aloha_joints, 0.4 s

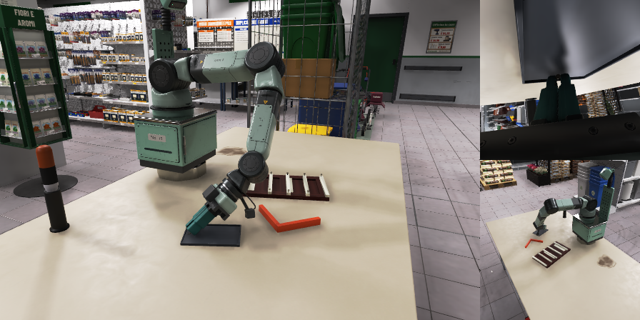R joints 0 79 -37 97 -14 34 130, 292 -373 21, -53 -55 -64, 72 -70 0, 6. Camera 700 -980 450, -39 86 -32, 91 41 0
[0.006, 1.373, -0.641, 1.697, -0.239, 0.596, 2.264, 0.06]

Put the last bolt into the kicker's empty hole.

[0.010, 1.259, -0.626, 1.761, -0.235, 0.585, 2.212, 0.00]
